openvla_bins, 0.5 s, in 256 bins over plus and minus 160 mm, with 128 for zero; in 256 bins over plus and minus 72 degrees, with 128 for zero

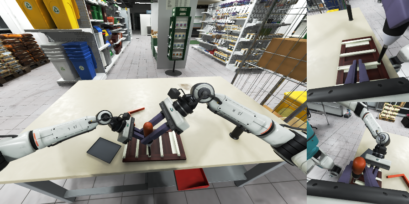R -35 131 397, -74 63 26, -24 -60 77, 36. L -23 201 557, 74 51 43, 4 61 -79, 8. Base. Head -4 38. Camera 539, 0 -79 -61

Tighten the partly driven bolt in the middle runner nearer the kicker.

126 129 127 128 128 128 51 128 128 128 128 128 128 18 128 128 128 128 128
